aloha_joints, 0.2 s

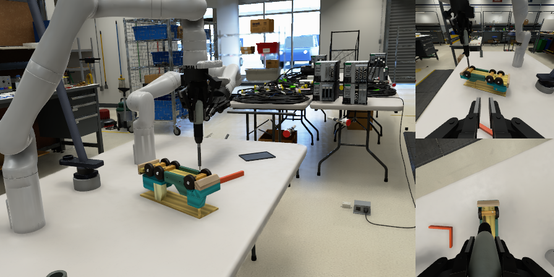R joints 33 32 0 62 0 87 -55, 508 -39 314, -1 0 -100, -38 -93 0, 35. L joints -78 72 -85 107 4 61 88, 409 290 260, 0 -92 -39, -100 0 0, 14. Camera 990 -1062 509, -39 89 -24, 92 39 -4
[-1.354, 1.249, -1.490, 1.869, 0.075, 1.069, 1.544, 0.16, 0.571, 0.557, 0.000, 1.079, -0.005, 1.513, -0.959, 0.41]

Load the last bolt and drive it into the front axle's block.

[-1.354, 1.251, -1.490, 1.868, 0.075, 1.070, 1.545, 0.16, 0.571, 0.556, 0.000, 1.077, -0.005, 1.516, -0.959, 0.30]
